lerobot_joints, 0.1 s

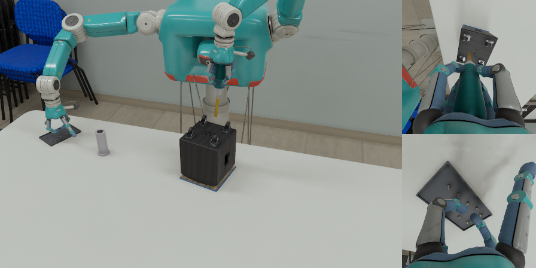R joints 16 88 -44 87 -88 59 -155, 334 -607 797, 1 2 -100, 91 -41 0, 11, tips 0 -12 111, 95 0 110, 0 12 111, -92 0 112. L joints 142 39 -127 97 -28 59 89, 422 81 1128, -1 -8 -100, 76 65 -6, 26, tips 0 20 122, 20 0 122, 0 -20 122, -21 0 122. Torso joints 459. Base. Camera 1589 264 1693, -82 -17 -55, -20 98 -1
{"right_j1.pos": 15.9, "right_j2.pos": 88.0, "right_j3.pos": -44.2, "right_j4.pos": 86.5, "right_j5.pos": -88.0, "right_j6.pos": 59.5, "right_j7.pos": -154.7, "right_grip.pos": 9, "right_thumb_x.pos": 0.0, "right_thumb_y.pos": -12.2, "right_thumb_z.pos": 110.7, "right_index_x.pos": 95.0, "right_index_y.pos": 0.0, "right_index_z.pos": 109.7, "right_middle_x.pos": 0.0, "right_middle_y.pos": 12.2, "right_middle_z.pos": 110.7, "right_ring_x.pos": -92.0, "right_ring_y.pos": 0.0, "right_ring_z.pos": 112.2, "left_j1.pos": 142.2, "left_j2.pos": 38.8, "left_j3.pos": -126.9, "left_j4.pos": 96.8, "left_j5.pos": -28.4, "left_j6.pos": 59.5, "left_j7.pos": 88.6, "left_grip.pos": 21, "left_thumb_x.pos": 0.0, "left_thumb_y.pos": 19.7, "left_thumb_z.pos": 121.8, "left_index_x.pos": 19.7, "left_index_y.pos": 0.0, "left_index_z.pos": 122.2, "left_middle_x.pos": 0.0, "left_middle_y.pos": -19.8, "left_middle_z.pos": 122.3, "left_ring_x.pos": -20.8, "left_ring_y.pos": 0.0, "left_ring_z.pos": 121.8, "t1.pos": 459.4, "forward.pos": 0.0, "left.pos": 0.0, "turn_left.pos": 0.0}

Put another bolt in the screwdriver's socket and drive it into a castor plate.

{"right_j1.pos": 16.2, "right_j2.pos": 86.7, "right_j3.pos": -44.8, "right_j4.pos": 84.8, "right_j5.pos": -89.6, "right_j6.pos": 59.3, "right_j7.pos": -155.0, "right_grip.pos": 9, "right_thumb_x.pos": 0.0, "right_thumb_y.pos": -11.9, "right_thumb_z.pos": 110.8, "right_index_x.pos": 97.0, "right_index_y.pos": 0.0, "right_index_z.pos": 107.7, "right_middle_x.pos": 0.0, "right_middle_y.pos": 11.8, "right_middle_z.pos": 110.7, "right_ring_x.pos": -95.9, "right_ring_y.pos": 0.0, "right_ring_z.pos": 108.3, "left_j1.pos": 141.9, "left_j2.pos": 40.3, "left_j3.pos": -127.2, "left_j4.pos": 97.0, "left_j5.pos": -33.0, "left_j6.pos": 63.0, "left_j7.pos": 87.7, "left_grip.pos": 9, "left_thumb_x.pos": 0.0, "left_thumb_y.pos": -10.2, "left_thumb_z.pos": 100.8, "left_index_x.pos": -22.3, "left_index_y.pos": 5.0, "left_index_z.pos": 85.2, "left_middle_x.pos": 1.0, "left_middle_y.pos": 18.2, "left_middle_z.pos": 92.2, "left_ring_x.pos": 20.2, "left_ring_y.pos": 6.0, "left_ring_z.pos": 86.8, "t1.pos": 459.0, "forward.pos": -0.2, "left.pos": 0.0, "turn_left.pos": 0.0}
